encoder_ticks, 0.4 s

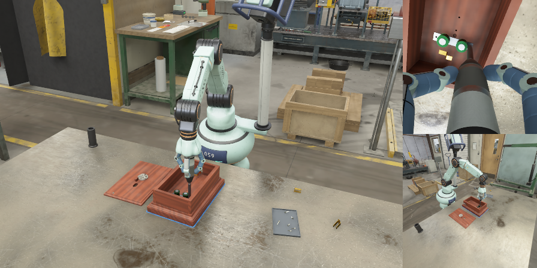R joints -9 25 81 -1 63 -65, 529 89 170, -1 1 -100, 26 96 0, 29, tips 0 -23 144, 22 13 145, -16 9 143. Torso joints 180. Base. Camera 1561 564 907, -82 -34 -45, -39 92 2
1942,2338,2970,2032,2767,1309,29,0,-23,144,22,13,145,-16,9,143,180,0,0,2048

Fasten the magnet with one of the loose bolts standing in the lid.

1943,2343,2975,2036,2757,1307,14,0,-7,137,-2,-1,131,0,0,133,180,0,0,2048
